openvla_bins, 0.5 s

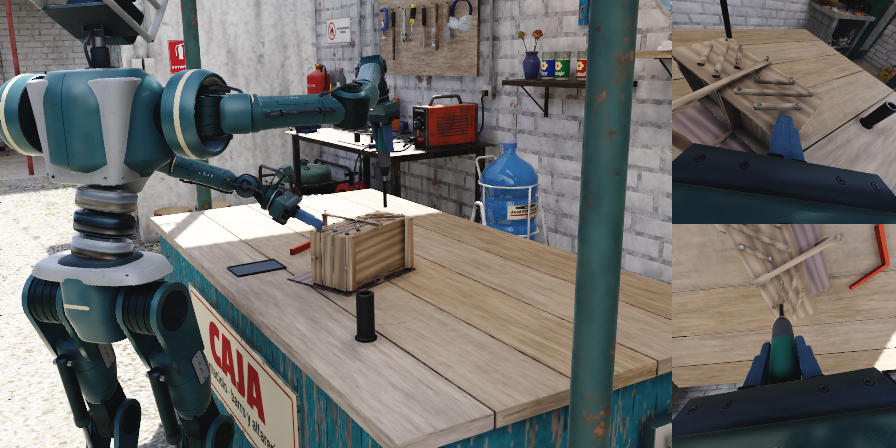R 128 -204 1843, 17 93 33, -56 -18 81, 32. L -46 0 1800, 88 47 -8, -22 25 -94, 0. Base. Camera 599, -3 -97 -24

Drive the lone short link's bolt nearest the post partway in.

105 132 120 128 128 128 0 128 128 128 128 128 128 0 128 128 128
